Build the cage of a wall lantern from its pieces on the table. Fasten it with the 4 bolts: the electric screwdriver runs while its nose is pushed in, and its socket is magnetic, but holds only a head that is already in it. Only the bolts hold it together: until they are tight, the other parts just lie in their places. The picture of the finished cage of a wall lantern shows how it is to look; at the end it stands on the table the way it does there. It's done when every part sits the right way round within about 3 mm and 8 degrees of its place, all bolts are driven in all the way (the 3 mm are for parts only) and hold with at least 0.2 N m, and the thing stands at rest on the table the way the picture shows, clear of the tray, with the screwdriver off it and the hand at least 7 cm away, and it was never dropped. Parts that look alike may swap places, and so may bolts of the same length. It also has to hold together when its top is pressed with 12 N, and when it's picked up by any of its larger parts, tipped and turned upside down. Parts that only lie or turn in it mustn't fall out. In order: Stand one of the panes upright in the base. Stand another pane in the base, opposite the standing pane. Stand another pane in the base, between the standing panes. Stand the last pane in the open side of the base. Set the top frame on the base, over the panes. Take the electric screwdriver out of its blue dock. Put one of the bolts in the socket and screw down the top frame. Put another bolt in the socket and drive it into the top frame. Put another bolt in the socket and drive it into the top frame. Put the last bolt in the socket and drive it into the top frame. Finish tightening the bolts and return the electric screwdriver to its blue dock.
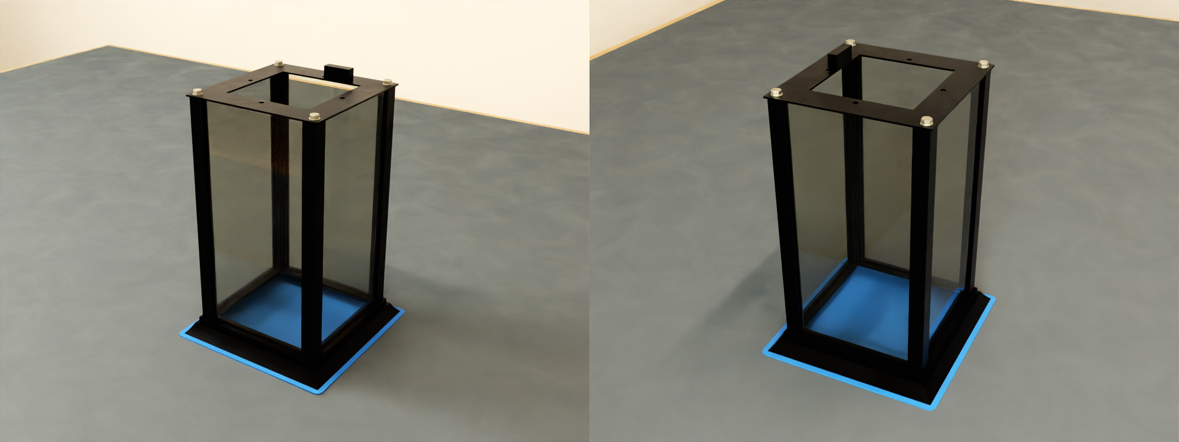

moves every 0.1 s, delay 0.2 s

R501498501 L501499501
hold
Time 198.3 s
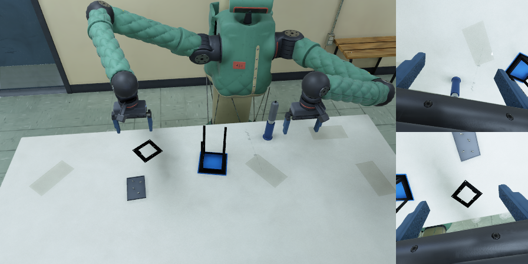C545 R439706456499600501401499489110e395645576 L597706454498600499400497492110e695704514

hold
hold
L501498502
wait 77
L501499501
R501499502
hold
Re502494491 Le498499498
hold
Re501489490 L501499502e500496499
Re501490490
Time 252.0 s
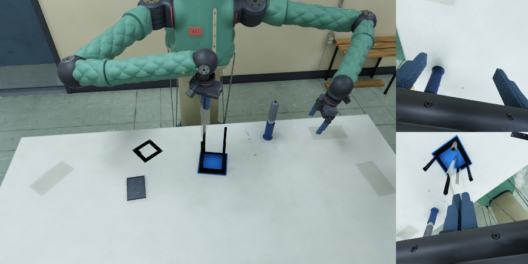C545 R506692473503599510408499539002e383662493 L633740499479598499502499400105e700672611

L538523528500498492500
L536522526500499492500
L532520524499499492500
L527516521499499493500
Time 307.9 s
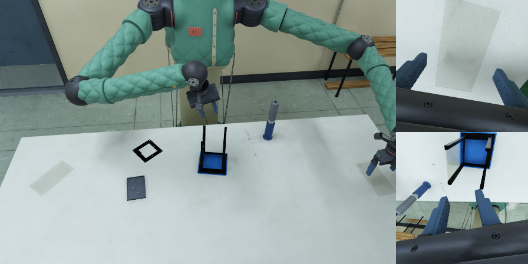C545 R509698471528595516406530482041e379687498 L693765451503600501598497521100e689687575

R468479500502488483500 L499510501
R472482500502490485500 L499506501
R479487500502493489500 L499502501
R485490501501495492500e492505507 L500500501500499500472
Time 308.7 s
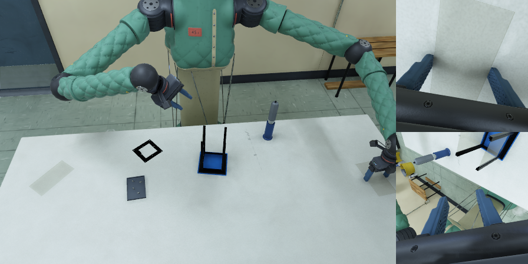C545 R488684471557576532435565461044e358695515 L693775451502600501598497521086e688691574

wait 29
L499498501
L499496501
L499489501
L499480500
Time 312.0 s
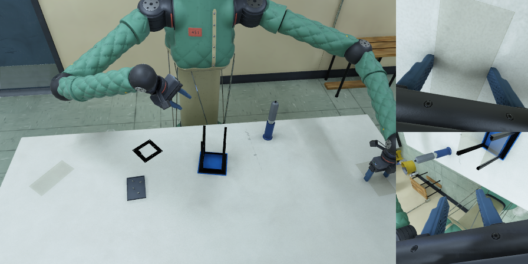C545 R487684471557575533436566461044e358696515 L693775451502600501598498521085e688691574

R498498502 L498468501e499490494
L497459502
L492455503
L484458505500501500500
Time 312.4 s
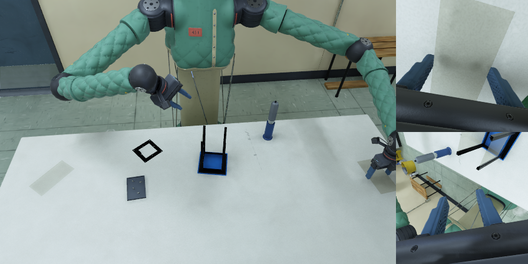C545 R487684471557575533436566461044e358695515 L693768451503600501598497521085e689688575

L472465506499502501500
L463474508499503502500
L456481510499504502500
L451484510498506503500
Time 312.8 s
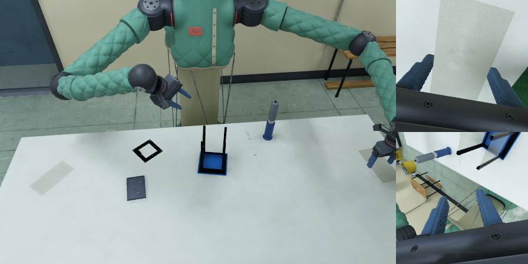C545 R487684471557575533436566461044e358695515 L686751453502600500598498520085e691682579

L449485510497508505500
L448485510496510506500
L447485510496511506500
L447484510496511507500e499500497
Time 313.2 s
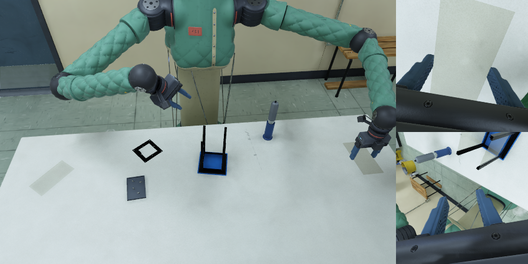C545 R487684471557575533436566461044e358695515 L667744456498600497599502512085e693681583

L447483510495511507500
L448483510494511506500
L449485510494511505500
L448484510494511506500
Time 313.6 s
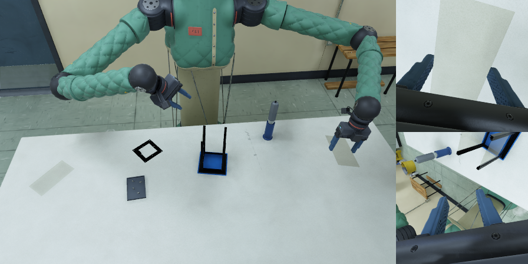C545 R487684471557575533436566461044e358695515 L645738461488599491599511495085e694680585

L448484511494511506500
L449484510494511505500e497502490
L448484510494511505500
L448483509493510505500
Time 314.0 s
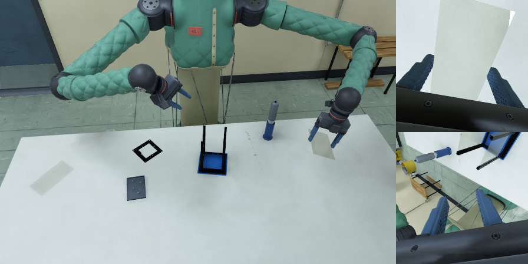C545 R487684471557575533436566461044e358695515 L623732465479597485596517477085e694681585

L447484510493510505500
L447483510492511504500
L448483510492511504500
L448484510492510504500e492506480
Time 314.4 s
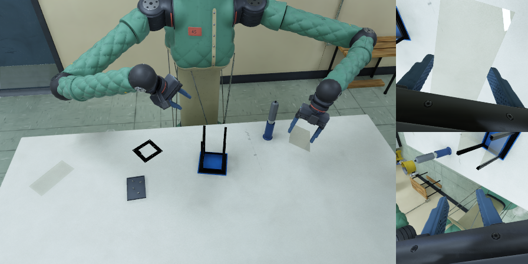C545 R487684471557575533436566461044e358695515 L604727468471594480591520463085e693681581

L449484510492509504500
L450484510492509504500
L449484511492510504500
L448484511491510504500
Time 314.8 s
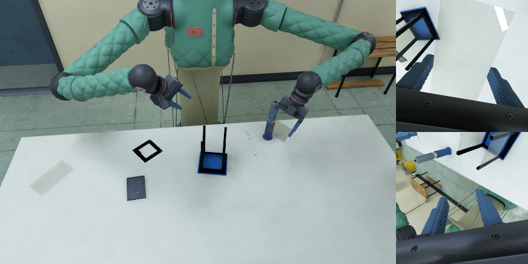C545 R487684471557575533436566461044e358695515 L579720473462588474582519446085e690683575

L448483511491509504500e486509473
L449483510491509504500
L450483510490509503500
L450483511490509503500
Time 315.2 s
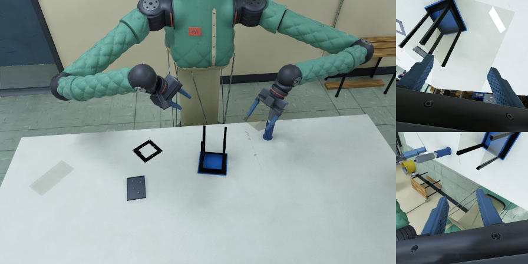C545 R487684471557575533436566461044e358695515 L557714477453582469572516432085e685687565

L449483512490509503500e479509467
L450483511490508503500
L452485509490507503500
L454486508491507502500
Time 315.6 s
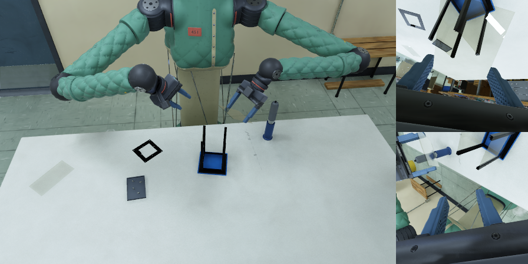C545 R487684471557575533436566461044e358696515 L536707481445575464561508421085e677690553

L460491505493506502500
L468494501495504502500e478507477
L476498497497502501500
L483501494
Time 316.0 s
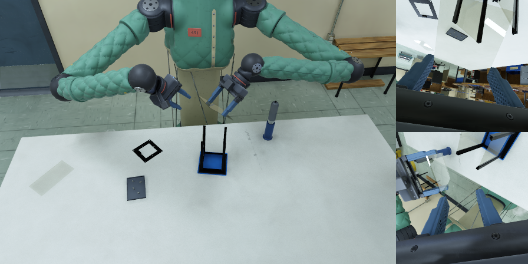C545 R487684471557575533436566461044e358696515 L517702484439569461553499415085e667694540

L486503493
L488502494
L492501496
L495500498
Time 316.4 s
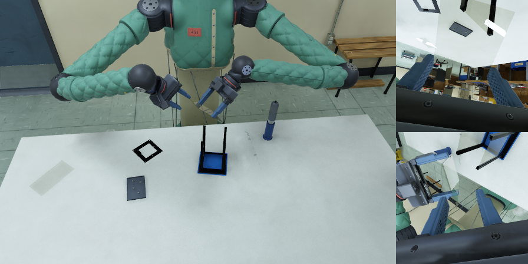C545 R487684471557575533436566461044e358696515 L508703481438567461552498414085e660696532

L498499500
L500499501
hold
hold
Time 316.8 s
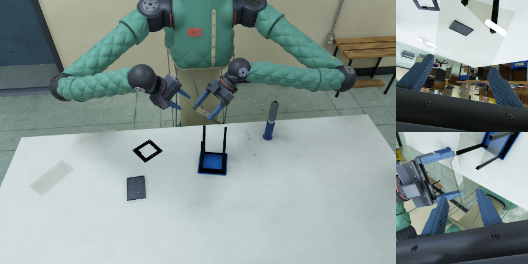C545 R487684471557575533436566461044e358695515 L505704480438567460552498414085e657697530

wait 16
R502500502500500500497
R505503503
R509508506500500500490
R513513508501499500500
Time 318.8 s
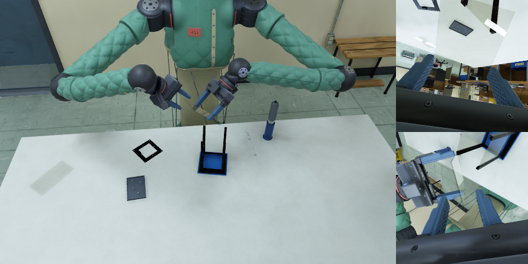C545 R487685471557575533436566461041e358696515 L505704480438567460552498414085e657697530

R516516510501499500489
R518519511
R516517510500500500491
R513514509
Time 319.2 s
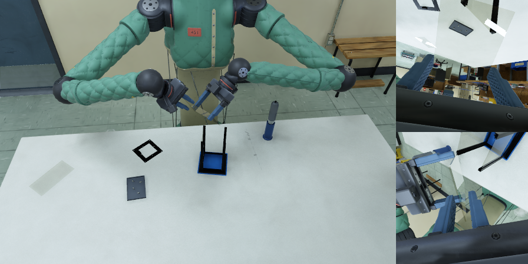C545 R493691474557575535436567461022e360699514 L505704480438567460552498414085e657697530

R509508507499500500497
R505504504
R502501502
R501500501
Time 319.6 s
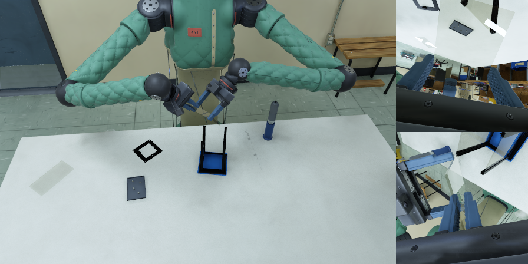C545 R498697477557575534436566460010e362703514 L505704480438567460552498414085e657697530

R501499501500500500490
hold
hold
hold
